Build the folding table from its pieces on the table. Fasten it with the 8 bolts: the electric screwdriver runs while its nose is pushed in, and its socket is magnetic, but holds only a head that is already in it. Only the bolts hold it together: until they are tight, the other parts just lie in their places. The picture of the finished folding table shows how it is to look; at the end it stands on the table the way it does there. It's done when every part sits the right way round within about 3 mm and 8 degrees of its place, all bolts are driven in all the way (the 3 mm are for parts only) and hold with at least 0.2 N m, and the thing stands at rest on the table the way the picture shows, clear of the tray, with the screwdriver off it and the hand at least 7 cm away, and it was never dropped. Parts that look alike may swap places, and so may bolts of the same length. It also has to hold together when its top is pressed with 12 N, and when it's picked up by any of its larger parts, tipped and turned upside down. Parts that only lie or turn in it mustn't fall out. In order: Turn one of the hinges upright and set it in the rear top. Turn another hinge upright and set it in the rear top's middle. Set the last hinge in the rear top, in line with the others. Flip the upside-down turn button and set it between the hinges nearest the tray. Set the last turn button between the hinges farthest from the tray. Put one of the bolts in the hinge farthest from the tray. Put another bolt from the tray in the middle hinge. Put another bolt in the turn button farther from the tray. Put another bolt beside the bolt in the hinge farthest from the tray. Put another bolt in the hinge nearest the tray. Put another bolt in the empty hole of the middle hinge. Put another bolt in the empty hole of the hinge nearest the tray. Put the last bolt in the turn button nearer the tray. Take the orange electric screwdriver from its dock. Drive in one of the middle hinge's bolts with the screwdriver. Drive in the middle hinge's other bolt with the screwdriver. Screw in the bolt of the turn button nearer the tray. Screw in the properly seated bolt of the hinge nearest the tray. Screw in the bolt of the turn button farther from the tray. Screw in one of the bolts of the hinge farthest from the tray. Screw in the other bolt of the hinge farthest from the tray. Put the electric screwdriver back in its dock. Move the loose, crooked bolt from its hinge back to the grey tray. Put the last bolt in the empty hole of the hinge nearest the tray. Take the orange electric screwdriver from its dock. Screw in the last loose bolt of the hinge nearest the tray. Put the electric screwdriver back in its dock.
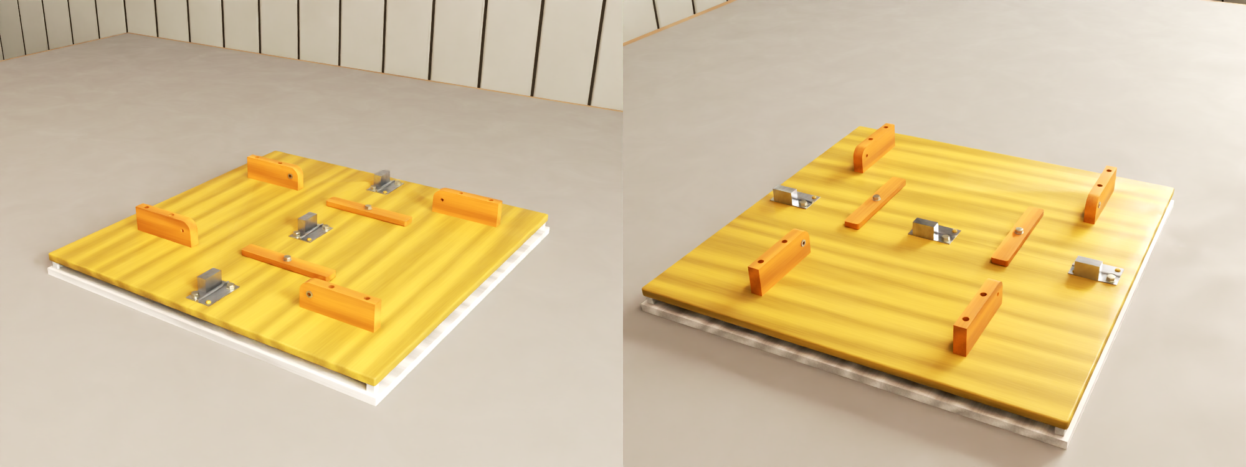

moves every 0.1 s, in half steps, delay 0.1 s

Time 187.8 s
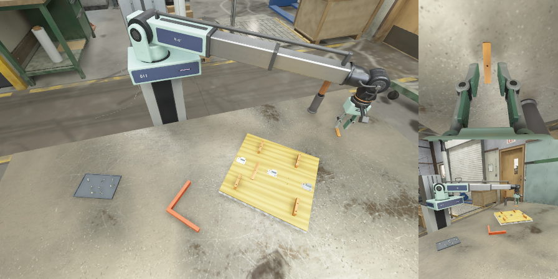C551 R651660398499600499402500518028e627600406

R505518504
hold
hold
R500502500
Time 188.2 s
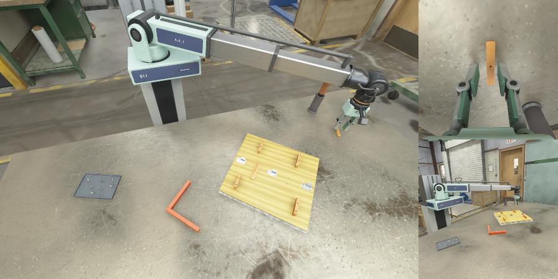C551 R652663398500600499401500517028e627602406

hold
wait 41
R500500500500500500494
hold
R498502501500502500500
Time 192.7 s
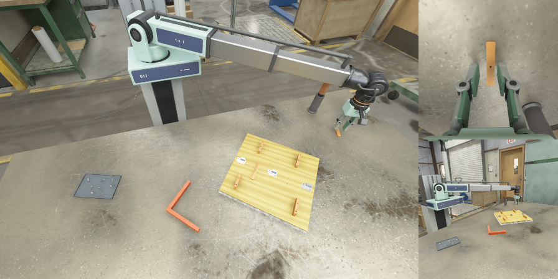C551 R652663398500600499401500517023e627603406

R497506502
R496508505497504499500
R496512505497504499500
R498512504
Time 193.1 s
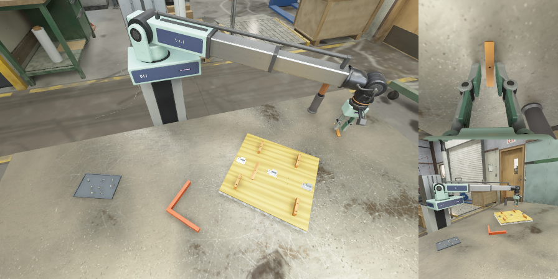C551 R651664399500600499402500519022e627604407

R498512501500502500500
R498510501
R498508501
hold
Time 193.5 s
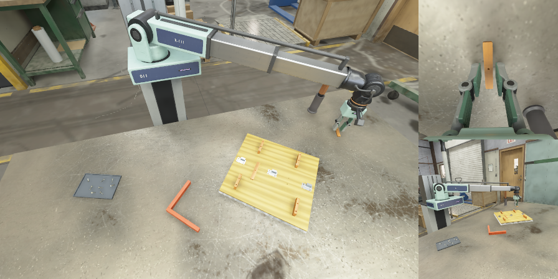C551 R651665399500600499402500520022e626605407

R500504500
R500504500
hold
R500504500
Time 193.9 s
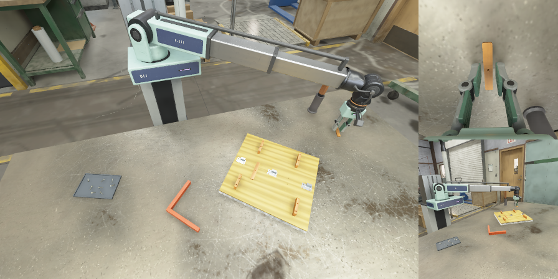C551 R651666399500600499402500520022e626606407

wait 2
R500502500
hold
R500504500
hold
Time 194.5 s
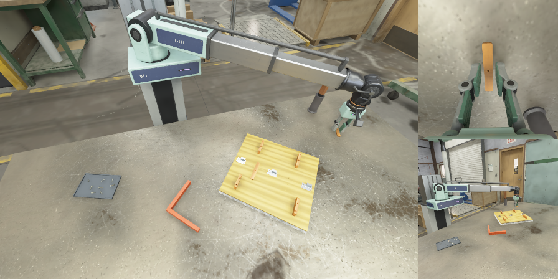C551 R651666399500600499402500520022e626606407

R500504500
R500500500
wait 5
R500500500500500500487
hold
hold
hold
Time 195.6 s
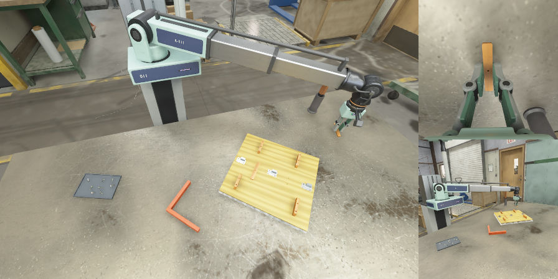C551 R651666399500600499402500520013e626606407

hold
R500500500500500500495
hold
hold
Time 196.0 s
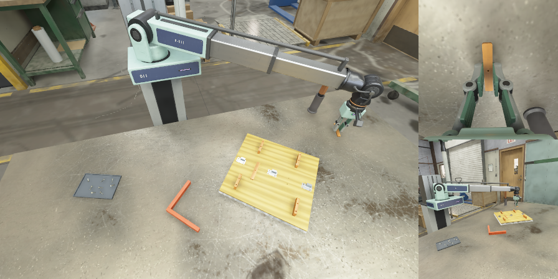C551 R651666399500600499402500520013e626606407

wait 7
R500496500
R500490500
R500482500
R496474498
R489464490500502500500
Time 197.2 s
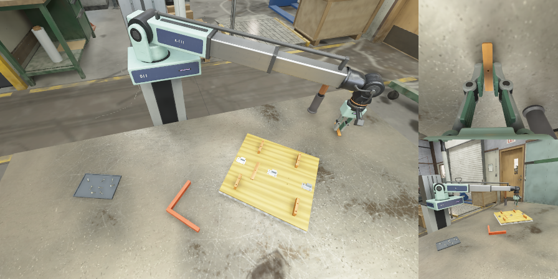C551 R651664399500600499402500520013e626604407

R474454479
R457444463500504500500
R439442446500506500500
R421444430500508500500
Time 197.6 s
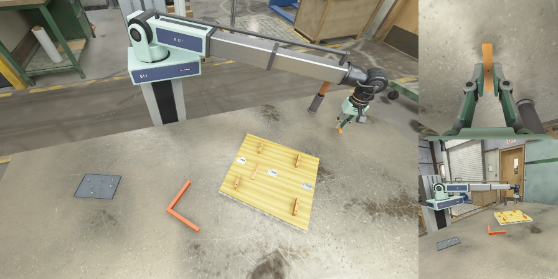C551 R645656394500600499402500522013e621597403

R411450417500508500500
R402454411500508500500
R397462407500510500500
R396468405500510500500
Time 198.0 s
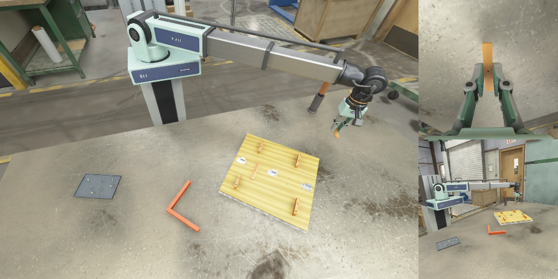C551 R630648380500600499404501526013e606590391

R393474405500510500500
R393480405499510503500
R392488403499510503500
R392494403498510501500
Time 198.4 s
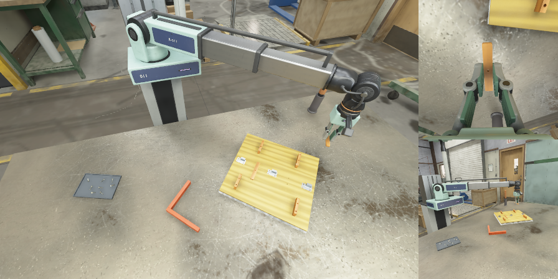C551 R613645365500600499405500532013e591587378

R392500403500510500500
R391504406500510500500
R391510406500510500500
R391514406500510500500
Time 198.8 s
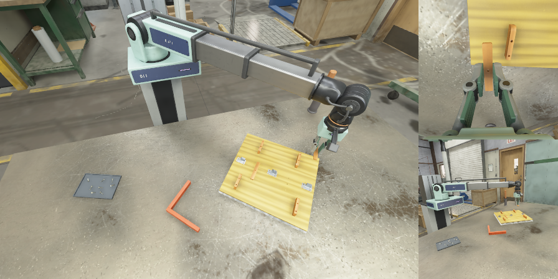C551 R596645349500600499407500537013e575587365

R394522406498508501500
R396530410498508501500
R407540419498508501500
R423548433
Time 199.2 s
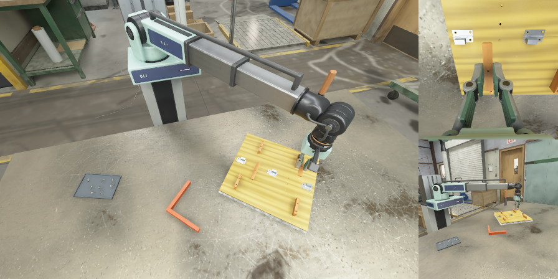C551 R579649335500600499409500541013e560591352

R444550450500506500500
R464548471
R483538485
R493528493
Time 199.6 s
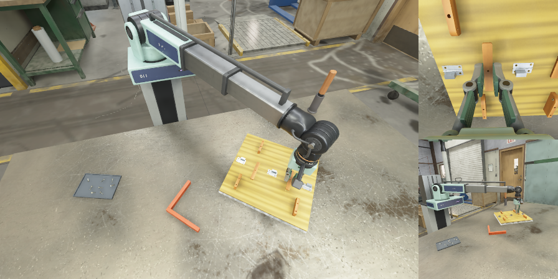C551 R572657328500600499410500544013e554597347

R498518497
hold
hold
hold
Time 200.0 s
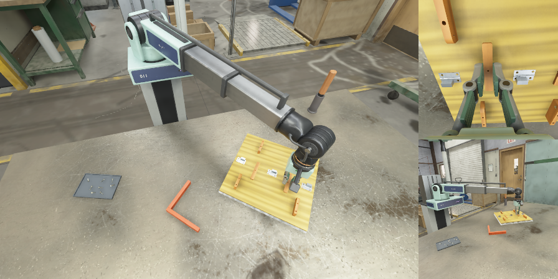C551 R571659328500600499410500544013e553599346

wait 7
R500502500
R503504501
R503506501
R503506501
R500506500
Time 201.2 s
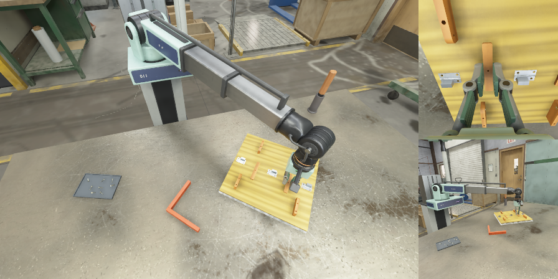C551 R572660328500600499410500544013e554600346

R500506500
hold
R500504500
R500504500
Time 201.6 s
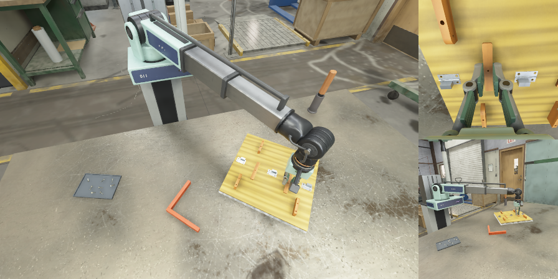C551 R572661328500600499410500544013e554601346

hold
R500504500
hold
R500504500
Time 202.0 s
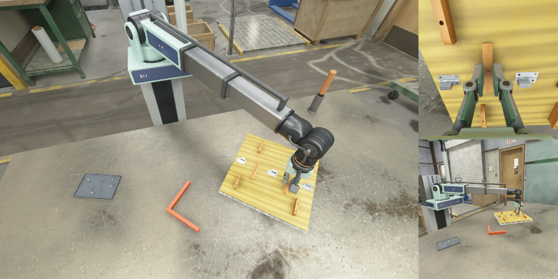C551 R572662328500600499410500544013e554601346

hold
R500504500
hold
hold
R500506500
R500500500
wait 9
R500500500500500500514
R500500500500500500509
hold
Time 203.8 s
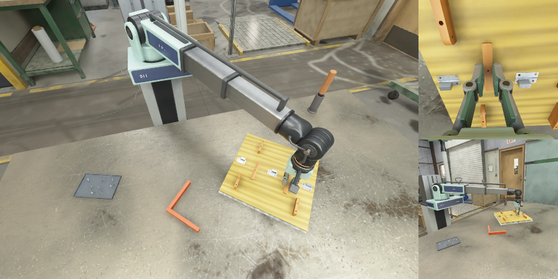C551 R572662328500600499410500544013e554601346

hold
hold
hold
hold
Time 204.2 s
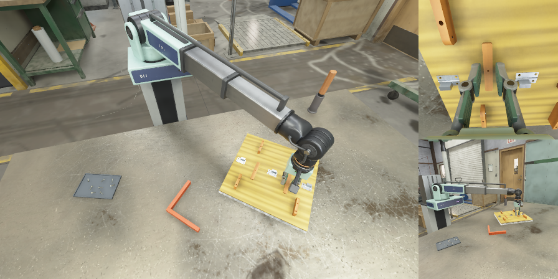C551 R572662328500600499410500544022e554601346

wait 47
R500498500
R500494500
R500486500
R499480498
R490474499500504500500
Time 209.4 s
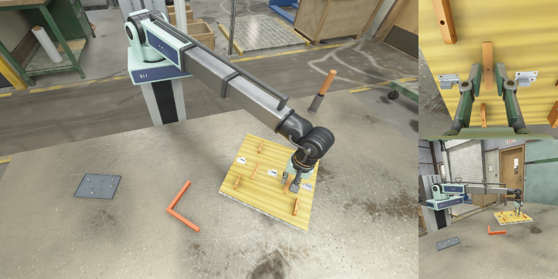C551 R572660328500600499410500544022e554600346

R477470501500510500500
R449470502500522500500
R424470504500534500540
R395474504500546500540
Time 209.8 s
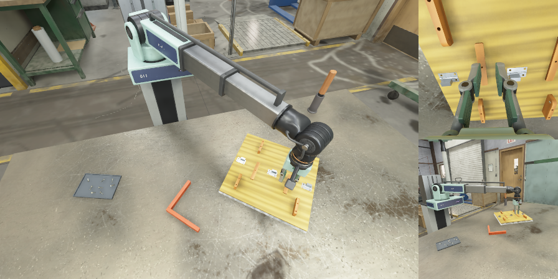C551 R565655328500600499415500552022e548596347

R376478504500554500540
R365482504500560500540
R362484504500562500517
R359484503500562500500
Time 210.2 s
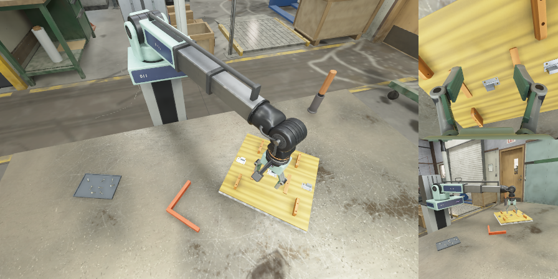C551 R545652328500600499435501576081e529593349

R359486503500562500500
R359486503501562502500
R359488503501562502500
R357490504501562502500
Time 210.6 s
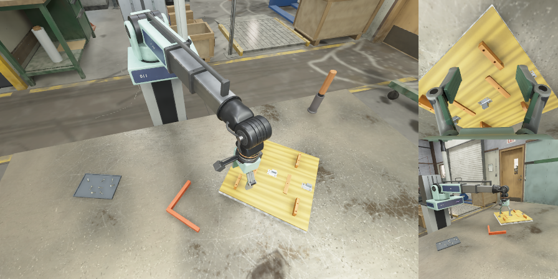C551 R522650328499600499465501594080e508591350

R357490504500564500500
R356490505500564500500
R356488505500562500500
R356490505501562502500
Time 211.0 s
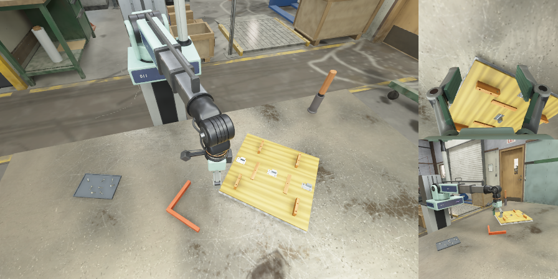C551 R499648329499600499500501600080e487589352

R356490502501562502500
R358492501501562502500
R358492501501562502500
R359494503499564503500
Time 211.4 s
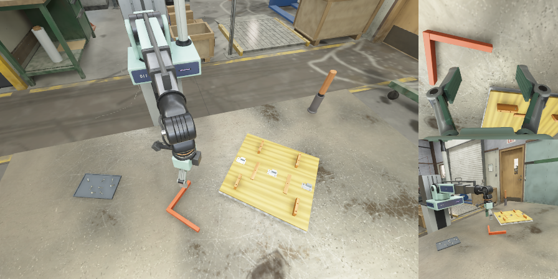C551 R475647329499600500534500594080e467588353

R358494506499564503500
R358494506498564501500
R358494506500562500500
R357496504500562500500
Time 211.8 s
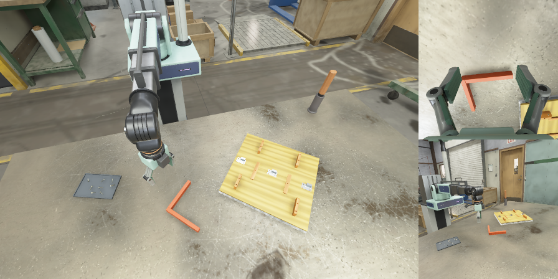C551 R452646330499600500565501576080e448587355

R357498504501562502500
R357498504501562502500
R357498504501562502500
R357498504501562502500
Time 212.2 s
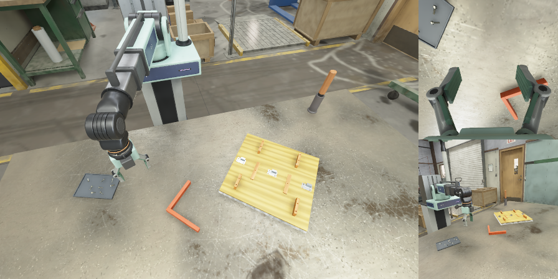C551 R429645330499600501587500550080e429587356

R357498504500564500500
R359500503498562501500
R365504501499560503500
R382510502501552502500
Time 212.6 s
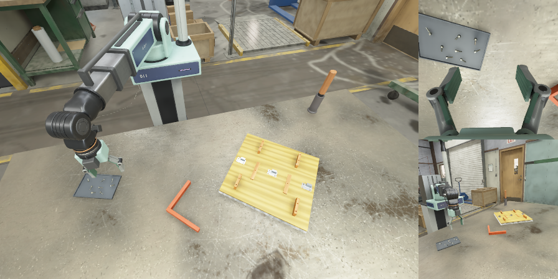C551 R406645331500600501599500517080e410587356

R404518503501542502500
R435522502500528500500
R461526502500516500500
R483522499
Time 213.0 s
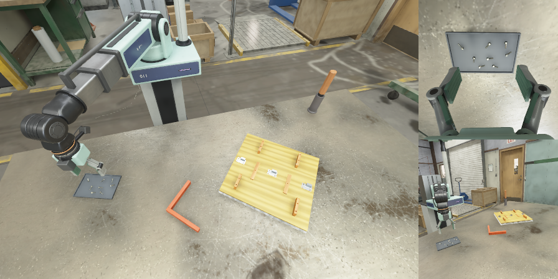C551 R393648331500600502600500498080e399589356

R493518500501504502500
hold
R500506500
hold
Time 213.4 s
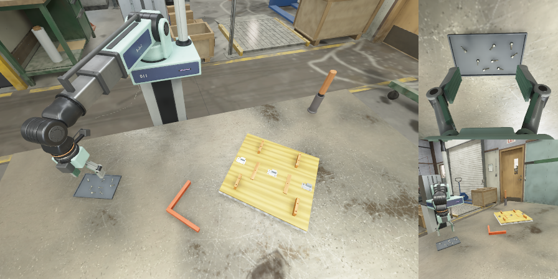C551 R392651331499600502600501496080e399591356

hold
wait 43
R500498500499502498500
R500498500498506494500
R499496498499516487500
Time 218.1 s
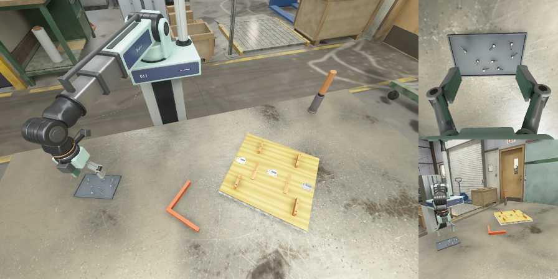C551 R392651331500600502600500495080e398591356

R501494497500528478460
R501494497503542467460
R500494496504554459460
R500498496509562451460
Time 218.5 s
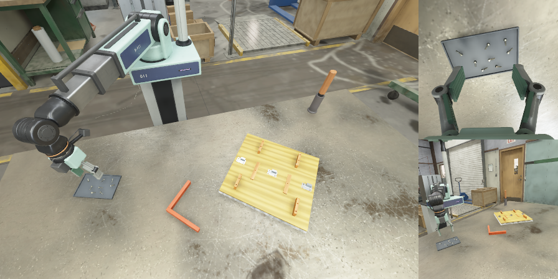C551 R392650331515599501596485475041e391591356

R501500494512564449474
R501502494517564446500
R500504493522562445500
R498506494528562444500
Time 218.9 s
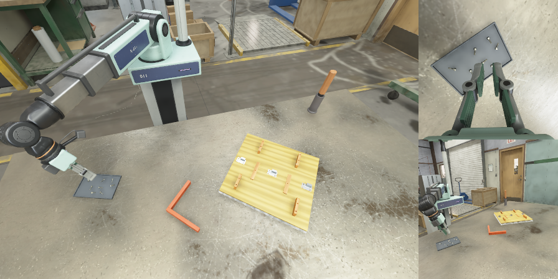C551 R393650330543590498573464442016e378596356

R500508493531558444500
R500510493535556444500
R498512494540552443500
R498514494544548443500
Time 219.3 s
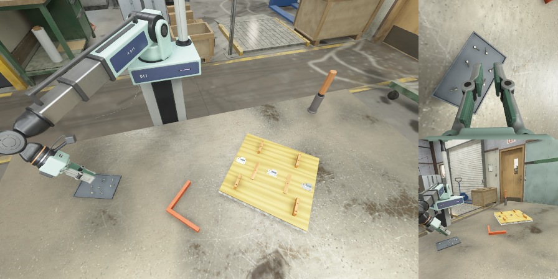C551 R393652329568574496538460417016e366605355

R498516494547544444500
R498518494550540444500
R498522494551536446500
R497526495547528451500
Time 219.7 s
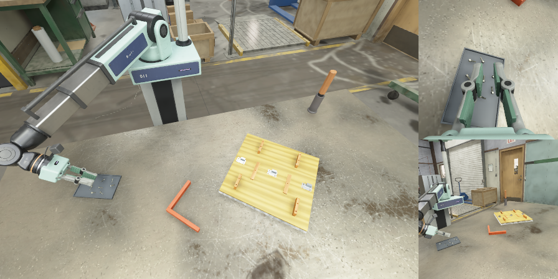C551 R393655329586551494507478403016e357618354

R497532495541522460500
R498532497529514472500
R500534500518508484500
R500528500509504492500
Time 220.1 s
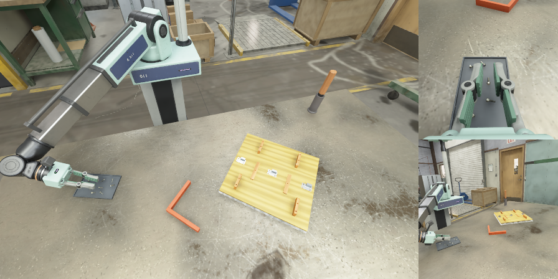C551 R393659328593535493494496400016e352631353

R501522502
hold
R500506500
hold
